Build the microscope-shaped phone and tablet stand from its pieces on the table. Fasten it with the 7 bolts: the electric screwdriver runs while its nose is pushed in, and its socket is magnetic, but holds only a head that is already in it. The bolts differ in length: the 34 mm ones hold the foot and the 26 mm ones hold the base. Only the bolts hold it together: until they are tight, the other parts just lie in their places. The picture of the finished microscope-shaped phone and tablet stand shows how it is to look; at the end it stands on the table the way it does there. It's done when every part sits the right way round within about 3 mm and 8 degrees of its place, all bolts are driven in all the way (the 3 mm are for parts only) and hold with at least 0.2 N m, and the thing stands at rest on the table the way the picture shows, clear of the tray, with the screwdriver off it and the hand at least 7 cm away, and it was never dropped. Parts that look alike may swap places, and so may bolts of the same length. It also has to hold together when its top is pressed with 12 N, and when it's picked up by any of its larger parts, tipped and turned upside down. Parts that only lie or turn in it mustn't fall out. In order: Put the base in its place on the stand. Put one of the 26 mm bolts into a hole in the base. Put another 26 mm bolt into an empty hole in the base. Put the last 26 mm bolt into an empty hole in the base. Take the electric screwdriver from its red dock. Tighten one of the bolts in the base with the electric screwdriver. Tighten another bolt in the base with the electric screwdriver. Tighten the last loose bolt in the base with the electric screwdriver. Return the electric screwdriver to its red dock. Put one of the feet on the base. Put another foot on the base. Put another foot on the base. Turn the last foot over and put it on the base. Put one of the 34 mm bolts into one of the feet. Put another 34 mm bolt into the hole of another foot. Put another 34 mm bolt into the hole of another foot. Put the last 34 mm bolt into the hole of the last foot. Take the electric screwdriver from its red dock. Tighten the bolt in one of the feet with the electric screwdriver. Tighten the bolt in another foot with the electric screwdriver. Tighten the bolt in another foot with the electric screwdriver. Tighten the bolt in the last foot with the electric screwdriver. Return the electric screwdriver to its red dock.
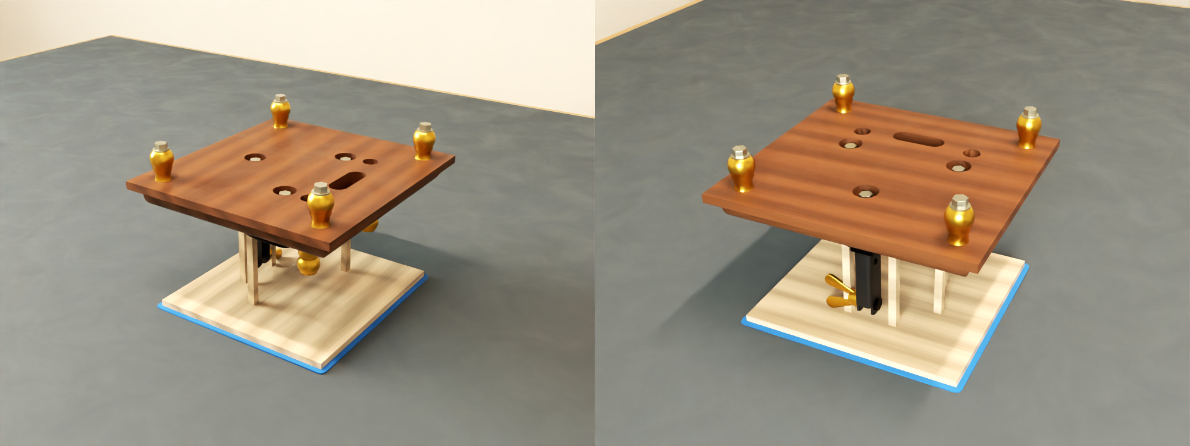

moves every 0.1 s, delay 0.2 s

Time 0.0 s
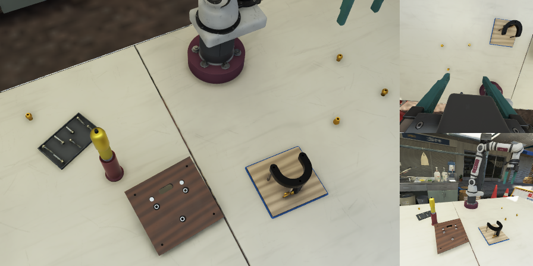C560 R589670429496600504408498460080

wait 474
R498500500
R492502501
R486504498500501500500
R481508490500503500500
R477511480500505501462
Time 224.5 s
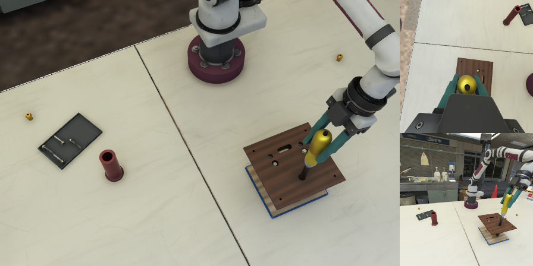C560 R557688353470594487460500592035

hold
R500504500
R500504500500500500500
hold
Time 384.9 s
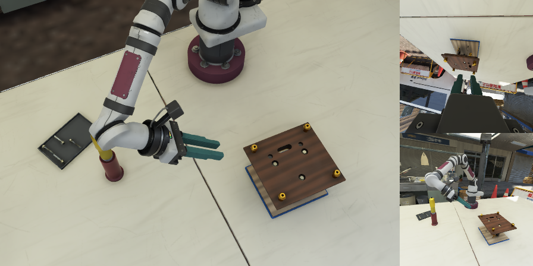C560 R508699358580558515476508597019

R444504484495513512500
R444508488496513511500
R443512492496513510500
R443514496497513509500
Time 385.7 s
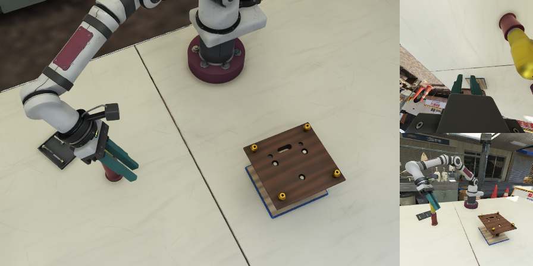C560 R462703348556581484506516599019

R452524514502514506500
R453526516503513506500
R455529519504513506500
R457531522505514505500
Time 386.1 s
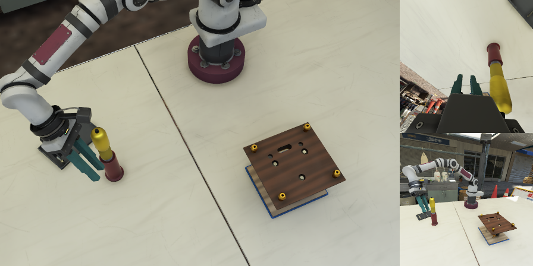C560 R441712352545586476523515596019

R460533526505514505500
R463532530506513505500
R467532535508513505500
R470532538509513506500
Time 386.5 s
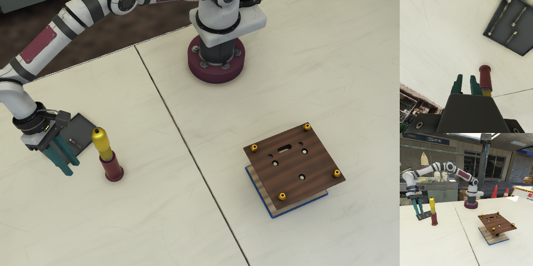C560 R423723361534590473540512591019

R474530541510513507500
R479527544512513507500
R485522543513511507500
R490517538513508507500
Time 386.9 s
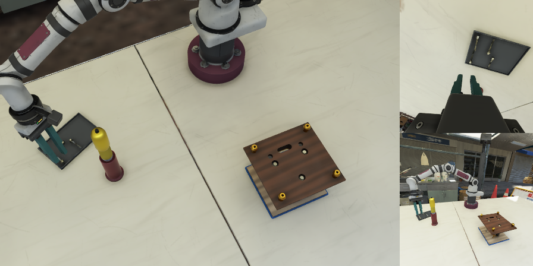C560 R411735376523595479555506583019

R495514527510505506500
R499514515
R501512506503501501500
hold
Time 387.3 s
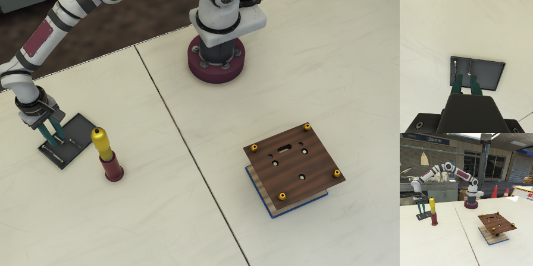C560 R406742391512599492564499576019

hold
R501501500
hold
hold
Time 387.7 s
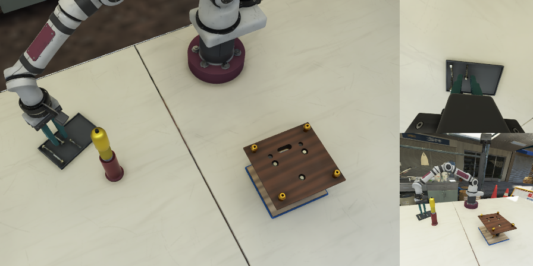C560 R406745392510599494565498576019

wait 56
R500501500
R501504499
R501506498
R501506499
R500505500
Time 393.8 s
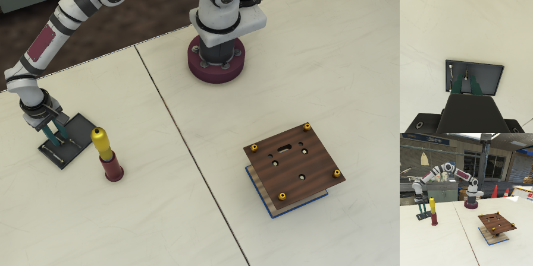C560 R406746392511599494565498576019

R500504500
R500503500
R500502500
R500502500
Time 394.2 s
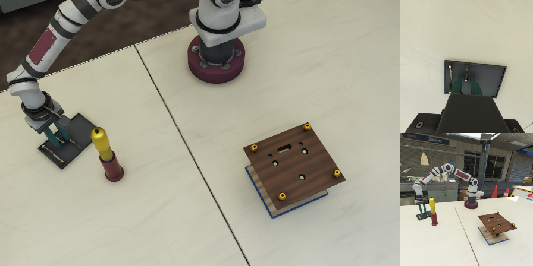C560 R406748392511599494565498576019

R500501500500500500482
hold
hold
hold
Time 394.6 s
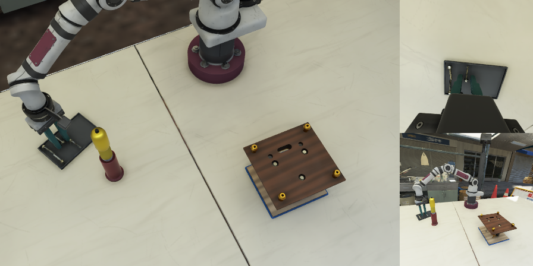C560 R406749392511599494565498576019

hold
R500496500
R500492501
R499485500
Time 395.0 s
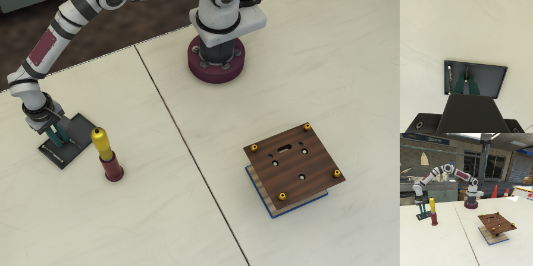C560 R406749392511599494565498576011

R499481499
R499485499
hold
hold
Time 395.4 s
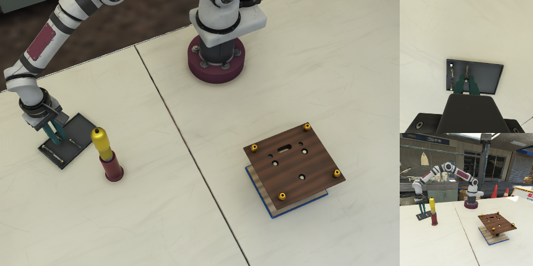C560 R406744392510599494565498576011

hold
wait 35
R500499499
R498493495
R498486488
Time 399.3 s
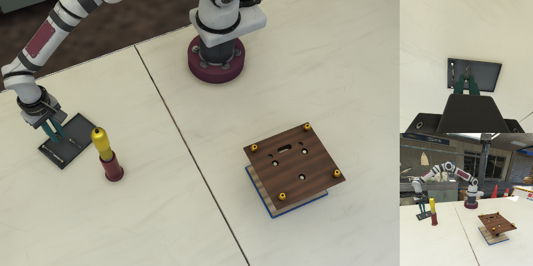C560 R406742392511599494565498576011

R503479476499499498500
R512475466498498496500
R521474460497497494500
R528476458496496492500
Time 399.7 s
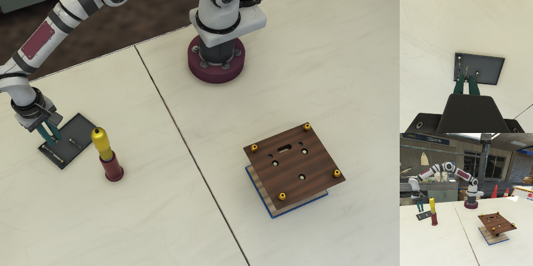C560 R406736385512599494564497576011

R533479457495495490500
R537481458495495489500
R540482459495495489500
R542483460495495489500
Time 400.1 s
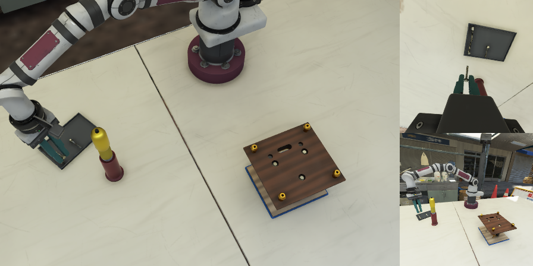C560 R418726368523597490559494580011

R544485462495495489500
R547487466495495489500
R549487469495495489500
R550486470495495489500
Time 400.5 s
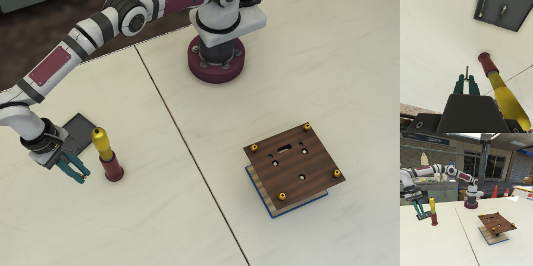C560 R435719352538592487552491585011

R551487473495495489500
R553488475495495489500
R555489478495495489500
R556490481495495489500
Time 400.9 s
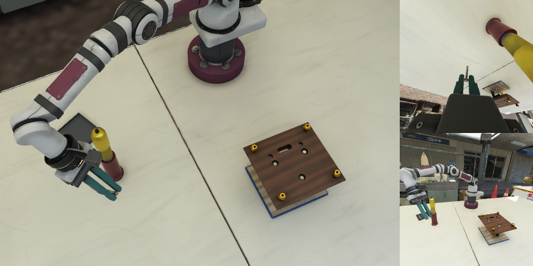C560 R456714340551585484545490589011

R557489483495495489500
R558489485495495489500
R558489487495495489500
R557490490495495489500
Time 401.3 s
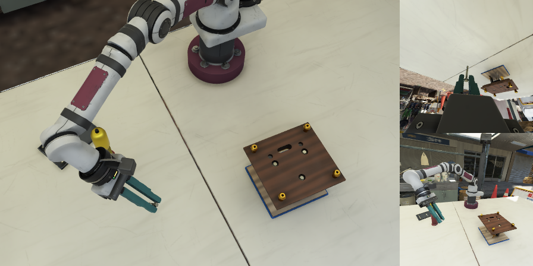C560 R479710332564575483536490593011

R558490494496495489500
R560490497496495489500
R561490500496495489500
R561491503495495489500
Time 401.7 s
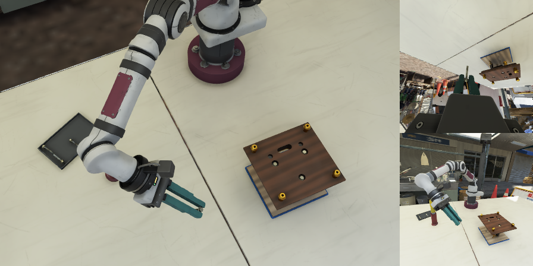C560 R503706328575564484528491595011

R560493508495495489500
R558496512496495489500
R555499516497495491500
R552502518497496492500
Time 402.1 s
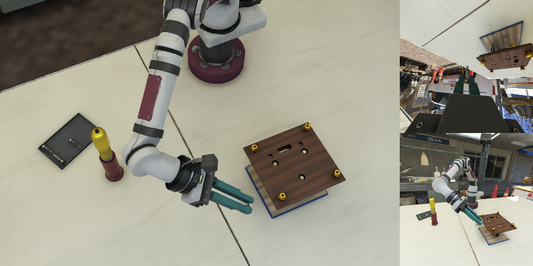C560 R528703330584552485521494598011

R542507519498497495500
R530512518499498497500
R516515515
R506515511
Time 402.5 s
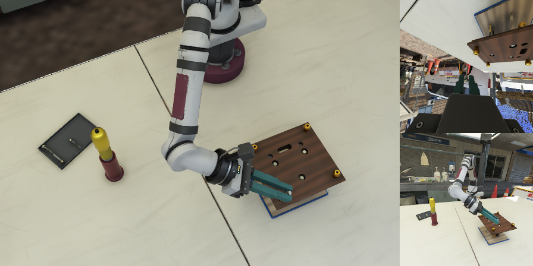C560 R547704337589543488515496599011

R501514506
R500512502
R499507500
hold
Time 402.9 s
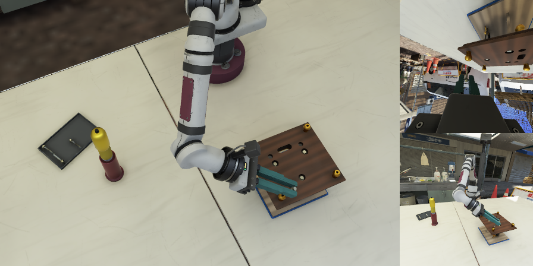C560 R550710341590542488515496599011

R500501500
hold
R500500500
hold
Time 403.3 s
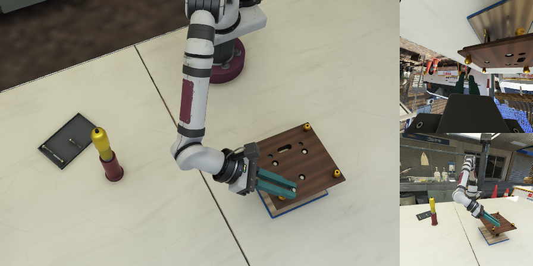C560 R550711341590543488515496599011

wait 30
R500501501
R500503501
R500503500
hold
R500501500
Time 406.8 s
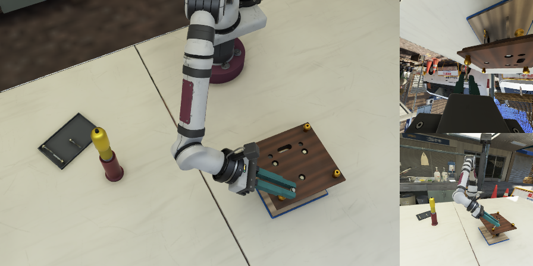C560 R550712341590543488515496599011

hold
R499501500500500498500
R499500500500500496500
R499500500499500494500
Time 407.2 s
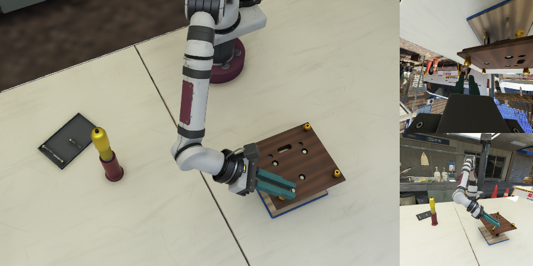C560 R550712341590542488515496599011

R498499500499500492500
R497499501499500490500
R497499501498500489500
R499500500498500491500
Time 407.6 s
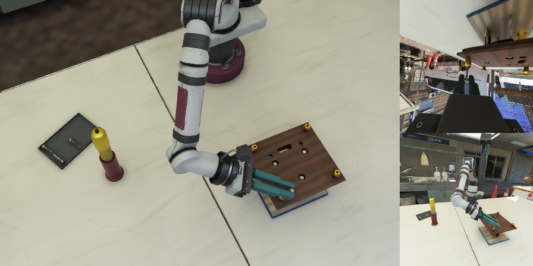C560 R549712341593534488514495599011

hold
R500500500
hold
hold
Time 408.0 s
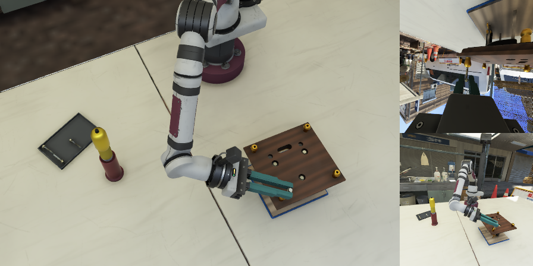C560 R549712341596524487514496599011

hold
hold
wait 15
R499499500500500495500
R497499500499500489500
